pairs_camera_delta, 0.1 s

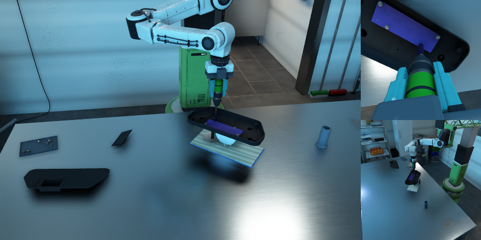R 141 -103 1234, 0 84 55, -99 7 -11, 35. Base. Camera 844, 0 -84 -55

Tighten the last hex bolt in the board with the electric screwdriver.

position x=+0 y=+3 z=+2 rotation rx=-0.1 ry=+0.0 rz=+0.1 grip=-35 | base forward=+0 left=+0 turn_left=+0.0
